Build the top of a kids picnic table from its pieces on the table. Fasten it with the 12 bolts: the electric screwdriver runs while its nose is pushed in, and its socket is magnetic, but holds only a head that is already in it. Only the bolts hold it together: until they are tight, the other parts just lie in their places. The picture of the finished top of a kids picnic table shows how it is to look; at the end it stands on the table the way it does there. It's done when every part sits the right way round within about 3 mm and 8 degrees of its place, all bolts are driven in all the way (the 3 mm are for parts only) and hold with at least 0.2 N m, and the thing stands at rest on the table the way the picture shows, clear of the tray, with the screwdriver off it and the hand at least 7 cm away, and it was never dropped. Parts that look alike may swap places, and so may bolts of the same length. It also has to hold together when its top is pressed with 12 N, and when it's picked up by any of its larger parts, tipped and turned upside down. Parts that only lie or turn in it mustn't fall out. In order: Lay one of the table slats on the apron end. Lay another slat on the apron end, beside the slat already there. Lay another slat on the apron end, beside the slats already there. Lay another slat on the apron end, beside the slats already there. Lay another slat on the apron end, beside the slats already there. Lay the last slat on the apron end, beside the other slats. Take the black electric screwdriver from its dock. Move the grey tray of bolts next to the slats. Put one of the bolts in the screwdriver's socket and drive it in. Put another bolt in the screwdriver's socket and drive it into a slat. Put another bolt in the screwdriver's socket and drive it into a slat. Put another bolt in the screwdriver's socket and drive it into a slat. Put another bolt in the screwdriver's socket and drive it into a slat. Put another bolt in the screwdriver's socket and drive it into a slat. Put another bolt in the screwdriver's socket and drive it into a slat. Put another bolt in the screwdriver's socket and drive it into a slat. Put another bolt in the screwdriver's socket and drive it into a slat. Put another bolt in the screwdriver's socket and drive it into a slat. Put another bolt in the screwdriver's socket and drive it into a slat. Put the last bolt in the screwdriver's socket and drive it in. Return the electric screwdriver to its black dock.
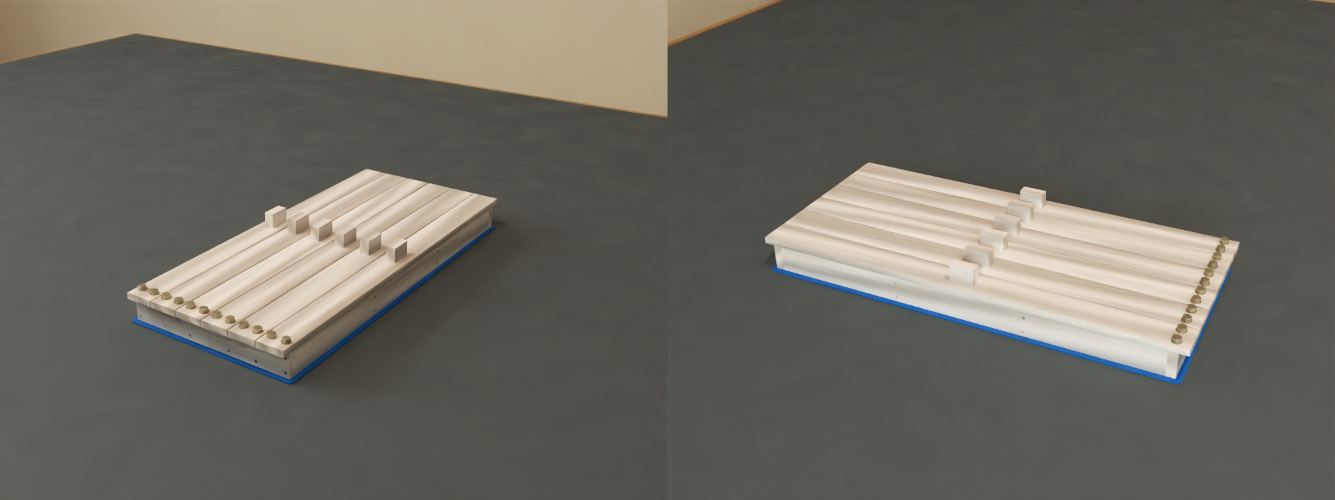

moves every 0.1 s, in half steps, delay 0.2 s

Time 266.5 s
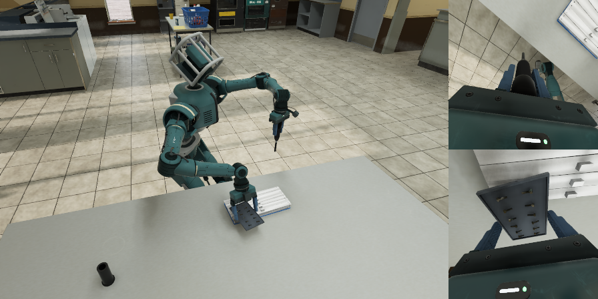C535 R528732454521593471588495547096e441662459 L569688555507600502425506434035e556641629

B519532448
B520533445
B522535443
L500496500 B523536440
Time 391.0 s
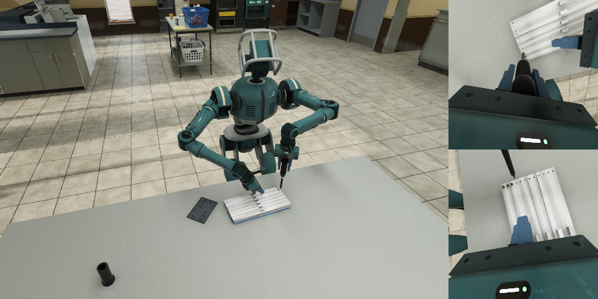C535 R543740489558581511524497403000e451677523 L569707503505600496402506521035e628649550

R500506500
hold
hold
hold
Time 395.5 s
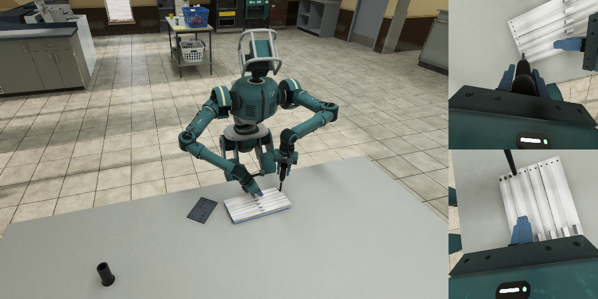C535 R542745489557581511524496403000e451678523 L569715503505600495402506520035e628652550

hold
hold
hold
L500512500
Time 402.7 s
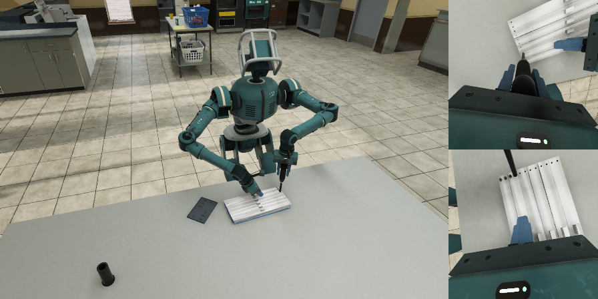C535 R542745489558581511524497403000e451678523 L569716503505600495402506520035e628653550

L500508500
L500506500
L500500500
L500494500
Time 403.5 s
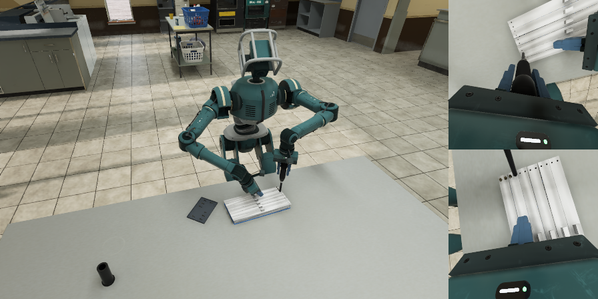C535 R542745489558581511524497403000e451678523 L569714503505600496402506521035e628652550

R497476500501504501500e494480497 L511450494
R493468499504510504514 L518442490
R483472495513522510509 L527436487
R473484491523536514500 L529436484
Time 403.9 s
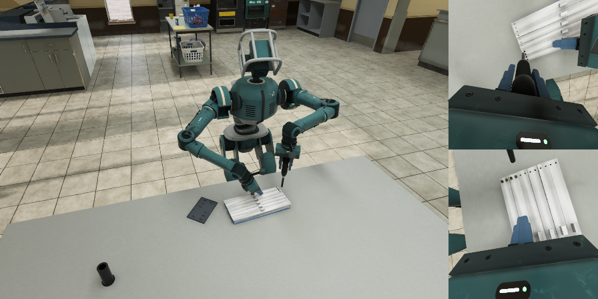C535 R542741489557582511522498402000e451676523 L571704502505600496402506521035e629648550

R461494485532554519500 L528442485
R451500481537568524500 L524452489
R446504482539574526500 L517466491
R444508480539578526500 L510478493
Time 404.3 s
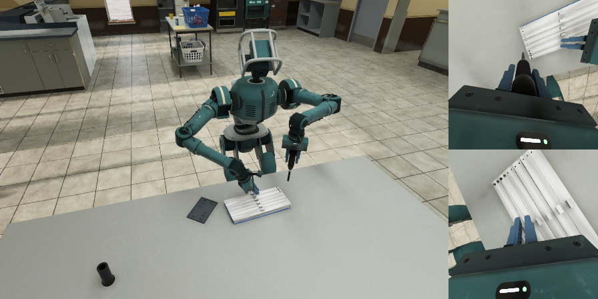C535 R533739488550586509490517402008e448672524 L577691499505600496402506521035e630642552

R443508479536580526500
R446506479536580526500
R446504479533582523500e489478503
R444506480530584523500 Le501498501
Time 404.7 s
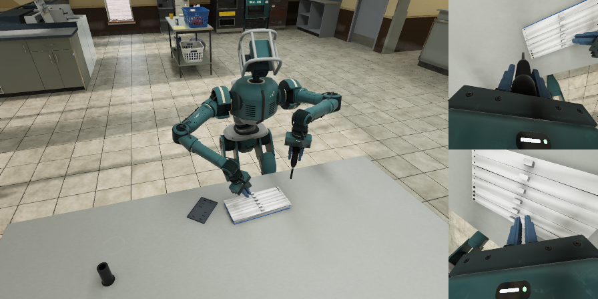C535 R519740488538592508435533431008e444668525 L578688498505600496402506521035e630640552

R444506480528584523500
R446506479528584523500
R444508480525586523500
R443504479520586522500
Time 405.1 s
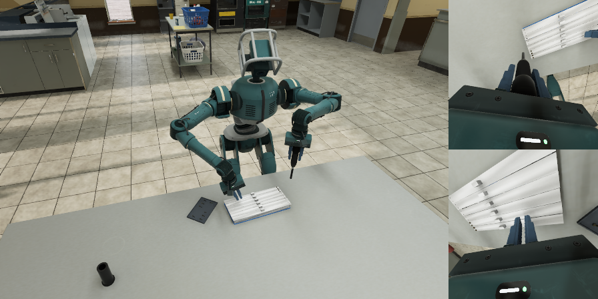C535 R508739489528596509405529490008e442664526 L578687498505600496402506521035e630639552

R443504479519586521500
R443506479517588519500
R444506480515588519500
R441504480512590519500
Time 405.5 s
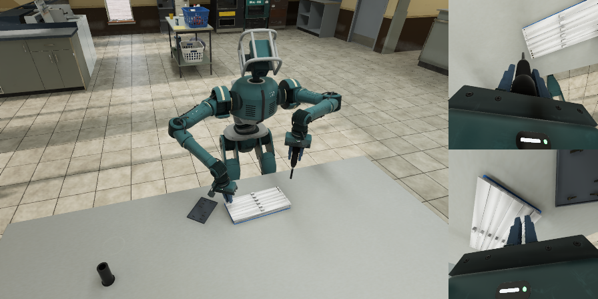C535 R500739487519598509415511552008e440662527 L578688498505600496402506521035e630640552

R444504480510590518500
R443506479509590517500
R444506480506588517500
R446504482503586517500
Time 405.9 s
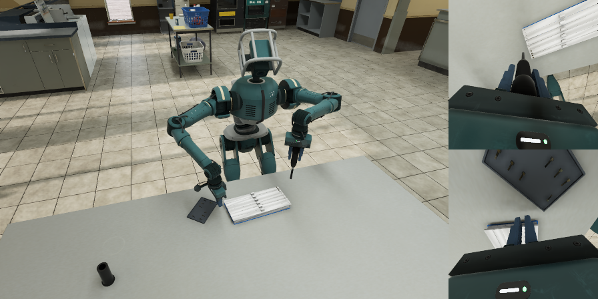C535 R492739483511599508465496593008e438661529 L578688498505600496402506521035e630640552

R451502484500578514500
R459502486499564510500
R473502491499544507500
R486502495500526506500e503492497
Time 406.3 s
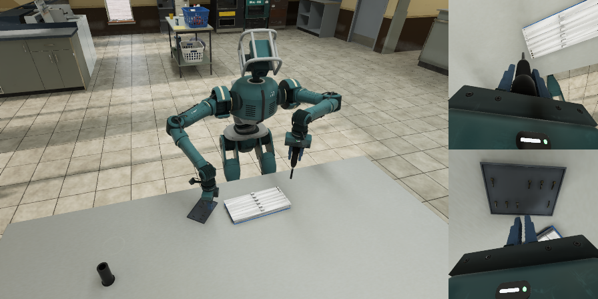C535 R485740476504600505524494597008e437660530 L578688498505600496402506521035e630640552

R494502497500512503500
hold
hold
hold
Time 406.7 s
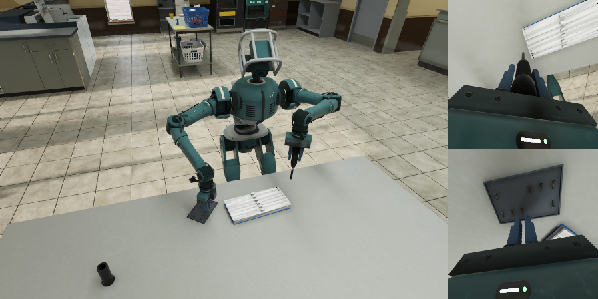C535 R483741474502600504540495591008e437660529 L578688498505600496402506521035e630640553

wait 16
R500506500
R500514500
R500522500
R500528500
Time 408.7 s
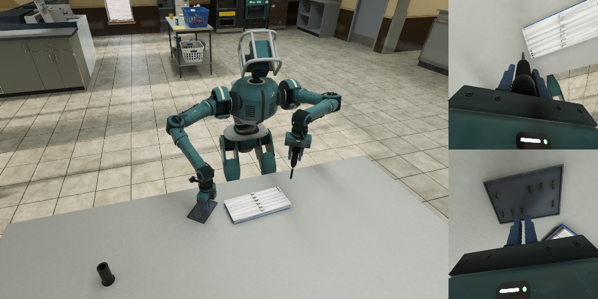C535 R483742474502600504540495592008e438660529 L578688498505600496402506521035e630640553

R500528500
R500524500
R500514500
R500510500
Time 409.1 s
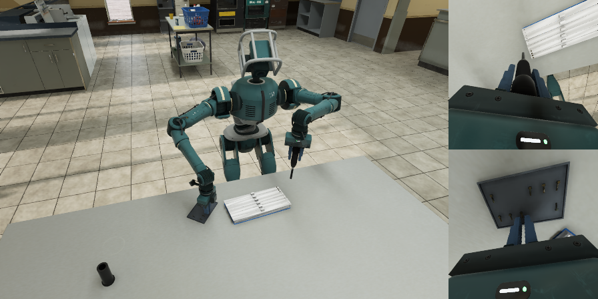C535 R483747474502600504540495592008e439662528 L578688498505600496402506521035e630640553

hold
hold
R500502500500500500492
hold
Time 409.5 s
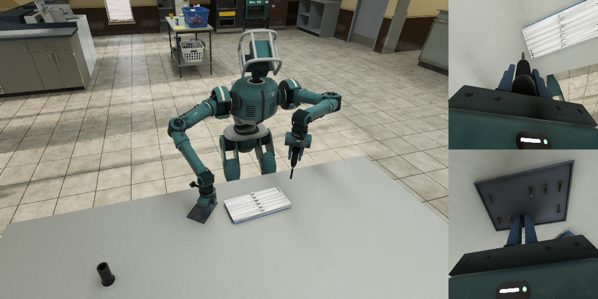C535 R483749474502600504540495592008e439663528 L578688498505600496402506521035e630640553

hold
L500498500
hold
hold
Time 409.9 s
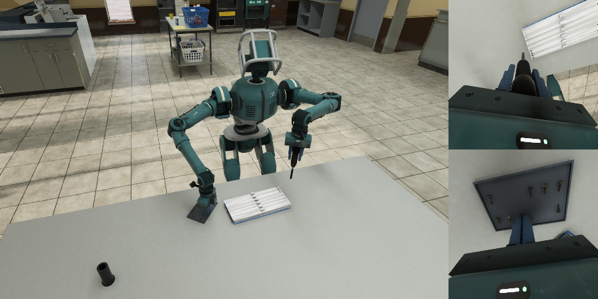C535 R483749474502600504540495592002e439663528 L578688498505600496402506521035e630640553

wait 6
R499500499
R499496499
R499486499
R501476501
R507470504501492496500
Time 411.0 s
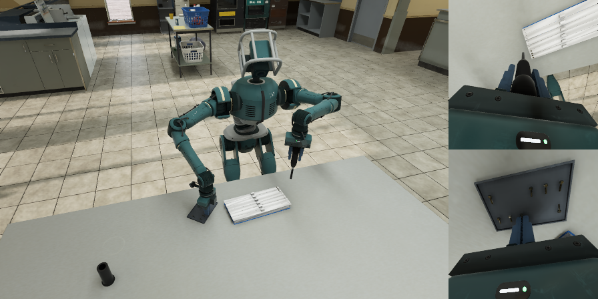C535 R482748474502600504540495592002e439663528 L578688498505600496402506521035e630640553

R517470505503478491500
R534476508501460484500
R548484513499440477500
R558488517498426470500
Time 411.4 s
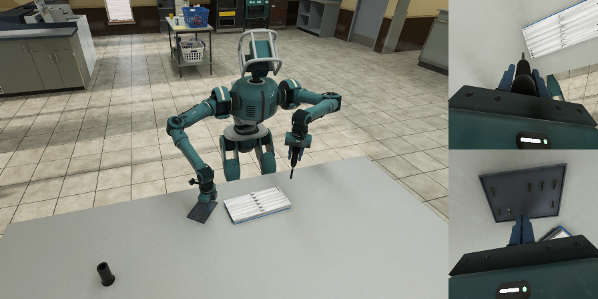C535 R485742475506600505529493595002e438661529 L578688498505600496402506521035e630640553

R566488518496418466500
R571488518491416463500
R573488516483416462500
R571490518479418461500e506512497
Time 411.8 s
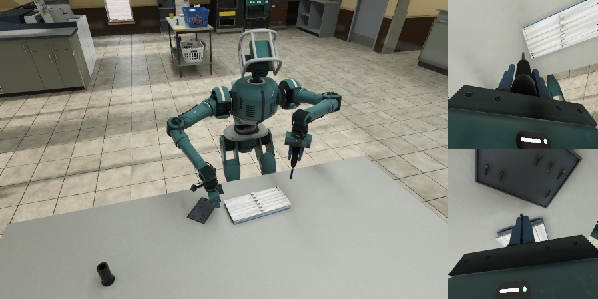C535 R494739481523597511474495596002e437663530 L578688498505600496402506521035e630640553

R570490519475420460500
R568488518471422458500
R567490519466424457500
R568490518462428456500
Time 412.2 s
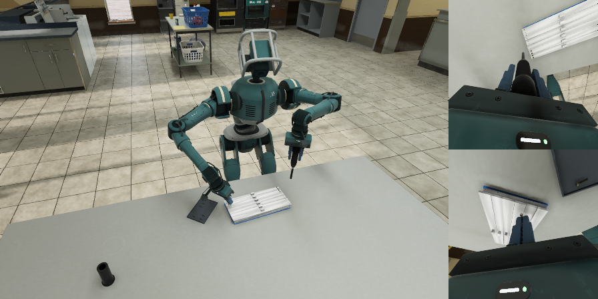C535 R505737486542590516427523564002e439666529 L578688498505600496402506521035e630640553

R568488518458430454500
R568486518453434453500
R568488518449438452500
R568488518446442452500
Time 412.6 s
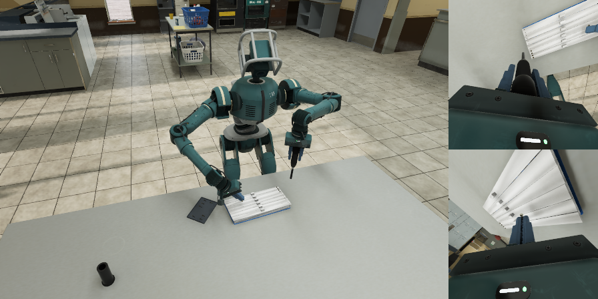C535 R516738487560578519420559510002e440672529 L578688498505600496402506521035e630640553

R567486517444444452500
R566486518441448449500
R566486518436454448500
R566486518434458448500
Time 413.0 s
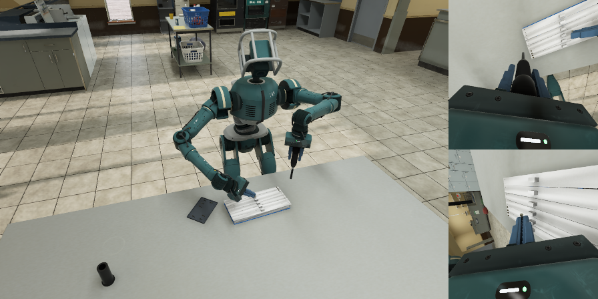C535 R531738487576561521452575454002e444681529 L578688498505600496402506521035e630640553

R566484518432462447500
R564484517432468447500 L494500500
R563486518431474448500 L487500499
R563486518437480454500e541546509 L477502498
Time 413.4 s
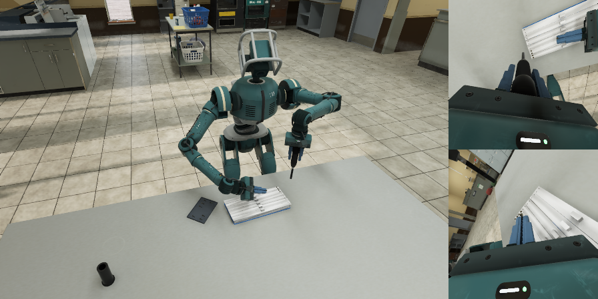C535 R547736487590539522498552415002e450692530 L578688498505600496402506521035e630640553

R561490517447484460500 L472502498
R556492514462490473500 L469504498
R547494514480496484500 L469502498
R534496510490498493500 L474500498
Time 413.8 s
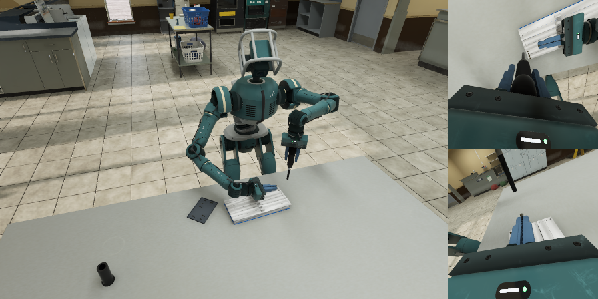C535 R563732488596518523522509403002e459702532 L573688497505600496402506521035e627640551

R523498508 L484500499
R510500504 L492500500
hold
hold
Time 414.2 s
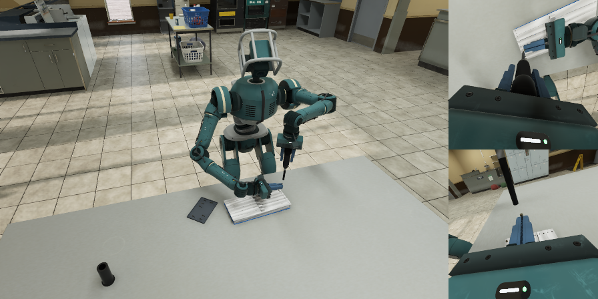C535 R570731490596515523523501403002e464705532 L569689497505600496402506521035e623640550

R500500500
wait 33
L500502497
L498506496
L500512494
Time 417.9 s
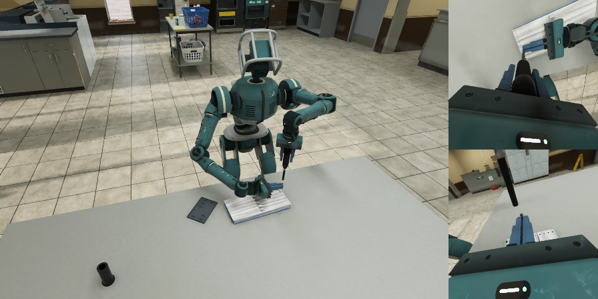C535 R570731490596515523523502403002e464705532 L569689497505600496402506521035e623640549

L500516494
L500516494
R500498500 L500512497
L500510500
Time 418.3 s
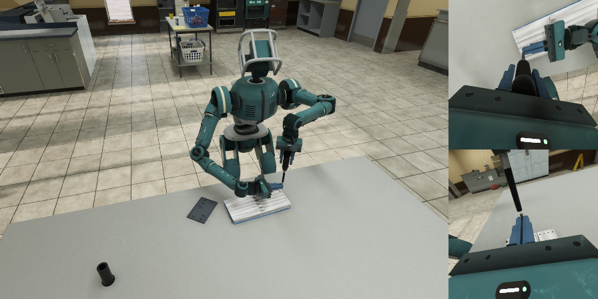C535 R570731490596515523523502403002e464705532 L568692496505600496402506521035e622642549

L499510501
L499512501
L500514503
L500516503
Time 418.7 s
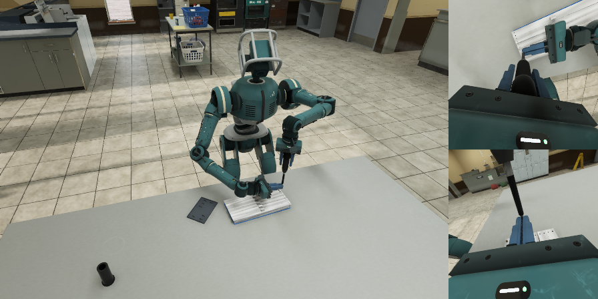C535 R570732490596516523523502403002e464705532 L568694496505600496402506521035e622643549

L500516503
L499514501
hold
L501504501
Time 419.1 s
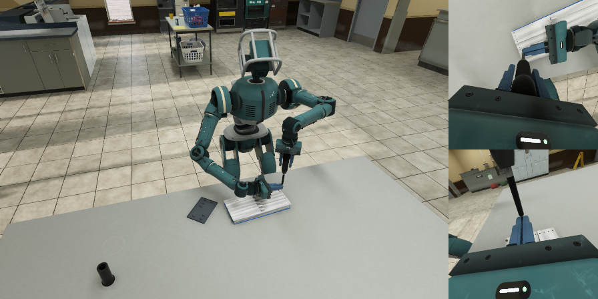C535 R570732490596517523523502403002e464705532 L568696496505600495402506521035e623644549

L501498501
L500496500
L500496500
L500498500
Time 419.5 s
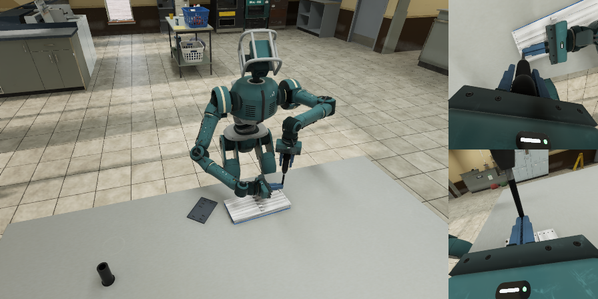C535 R570731490596516523523501403002e464705532 L568695496505600495402506520035e623643549

hold
hold
hold
L499500501
hold
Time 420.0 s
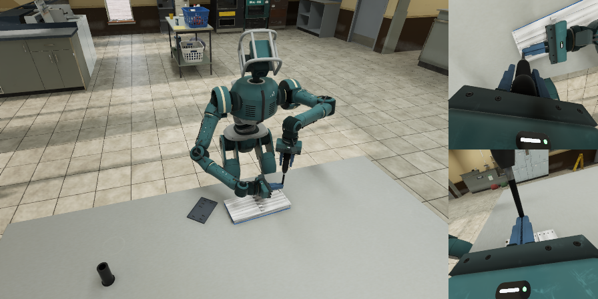C535 R570731490596516523523501403001e464705532 L568695495505600496402506521035e622643549

hold
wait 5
R500500500500500500515
R500500500500500500508
hold
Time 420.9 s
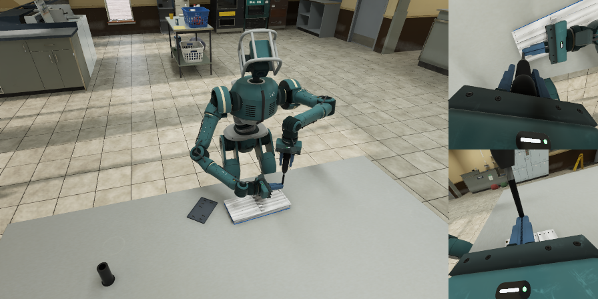C535 R570731490596516523523501403001e464705532 L568695496505600496402506521035e622643549

hold
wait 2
L501496499
L501492499
R497500500 L500486500
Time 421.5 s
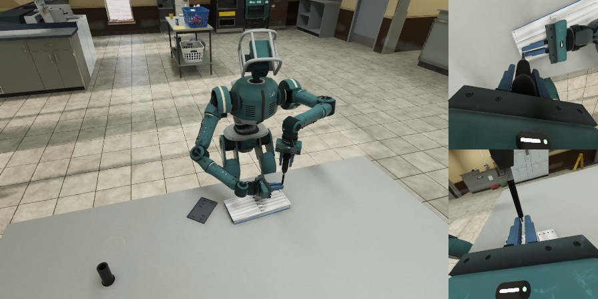C535 R570731490596516523523501403008e464705532 L568695496505600496402506521035e622643549

R491500497 L500482500
R483500495 L500488503
R470500491 L503502508
R459502488499500504500 L506520514
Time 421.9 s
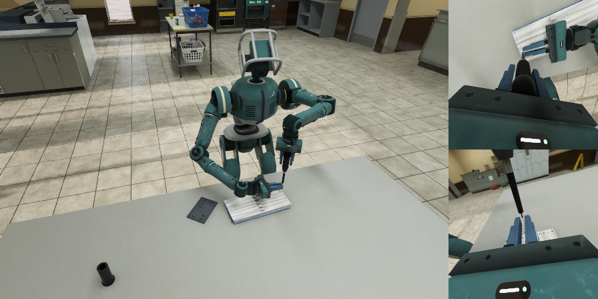C535 R569731490596515523523501403008e464705532 L569692495505600496402506521035e622642549

R454506487496500513500 L508538518
R457510487494500524492 L506550517
R461514488488500539500 L505550513
R464518491484500551500 L502542510
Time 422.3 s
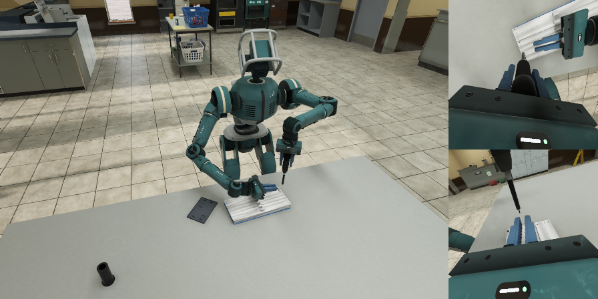C535 R560732487595522523523501403008e459703532 L570698499505600496402506521035e625644549

R466520492482500560500 L502528507
R467522494483500561500 L501514501
R470524494485500557500
R473528494486500547500
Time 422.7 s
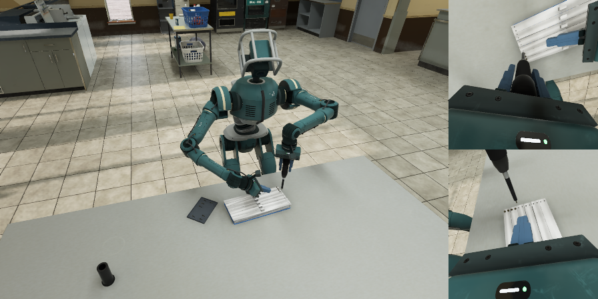C535 R551735485580558518523499403000e453691528 L570706500505600496402506521035e627648550

R480532495491500533500
R489530497495500520500
R496524499497500509500
R500514500
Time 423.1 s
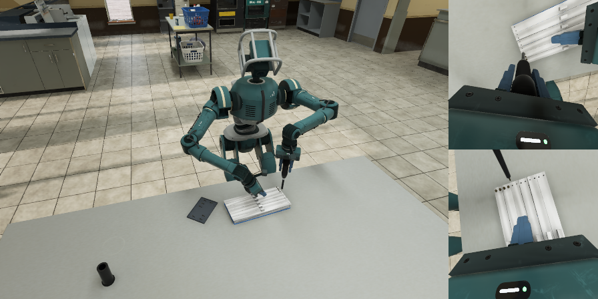C535 R545740483559580512523498403000e454683523 L570707500505600496402506521035e627649550

hold
R501502501
hold
hold
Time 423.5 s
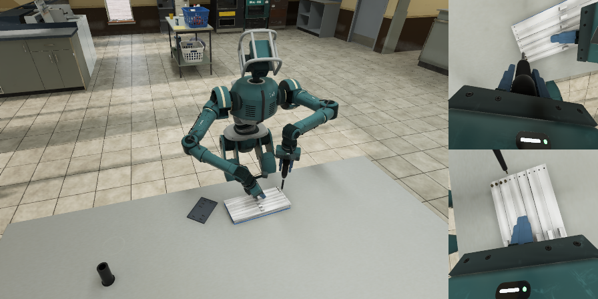C535 R545742483557581511523497403000e455683523 L570707500505600496402506521035e627649550

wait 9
L499504501
L499510501
L500516503
L501518501
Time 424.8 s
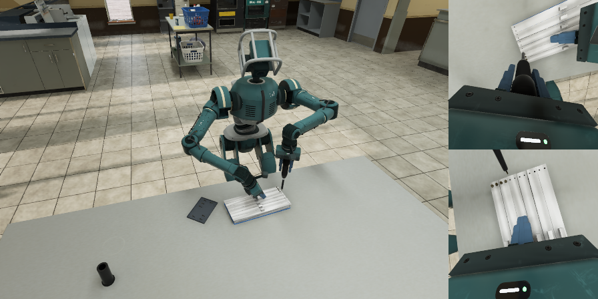C535 R545742483557581511523497403000e455683523 L570707500505600496402506521035e627649550

L500516500
L500514500
L500508500
L500506500
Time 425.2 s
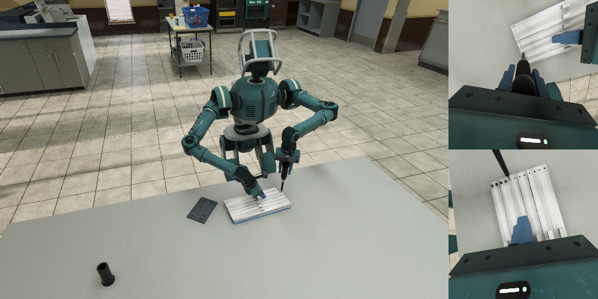C535 R545742483557581511523497403000e455683523 L570711500505600496402506521035e628651550

hold
hold
hold
hold
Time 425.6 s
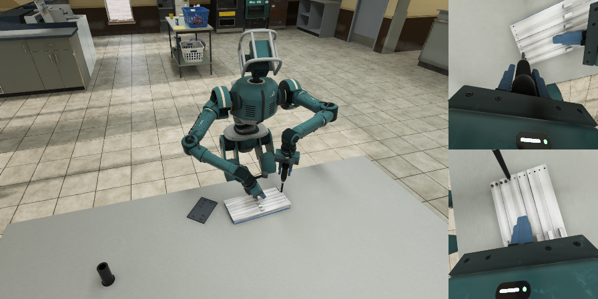C535 R545742483557581511523497403000e455683523 L570713500505600496402506521035e627652549

hold
hold
hold
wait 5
L500500500
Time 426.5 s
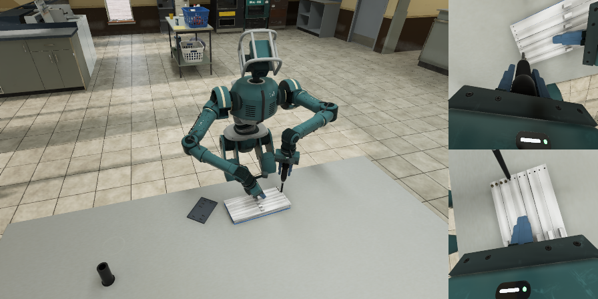C535 R545742483557581511523497403000e455683523 L570713500505600496402506521035e627652549

L500502500
L500504500
L500504500
L500504500
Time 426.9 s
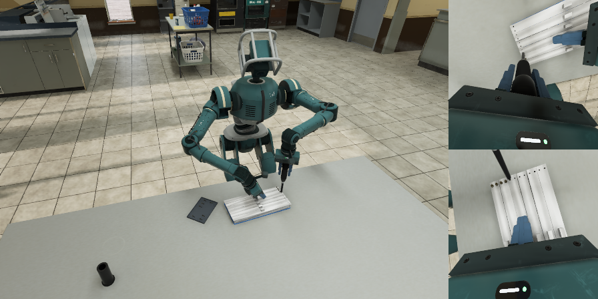C535 R545742483557581511523497403000e455683523 L570713500505600496402506521035e627652549

hold
hold
hold
hold
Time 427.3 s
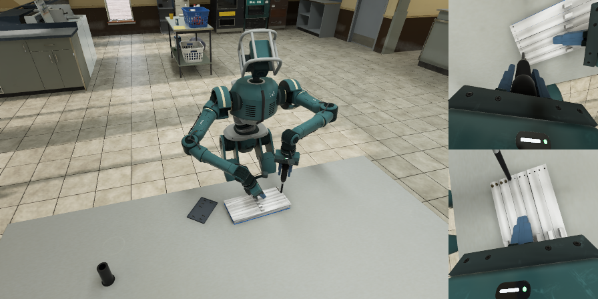C535 R545742483557581511523497403000e455683523 L570714500505600496402506521035e627652549

hold
hold
hold
hold
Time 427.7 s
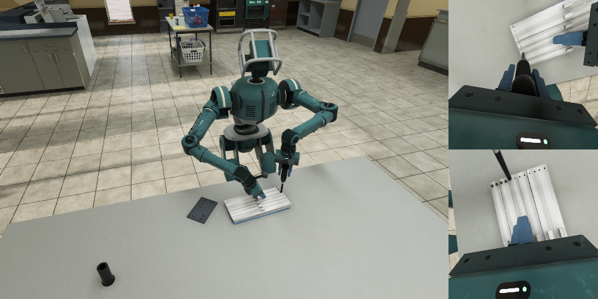C535 R545742483557581511523497403000e455683523 L570714500505600496402506521035e627652549

hold
hold
hold
L500504500
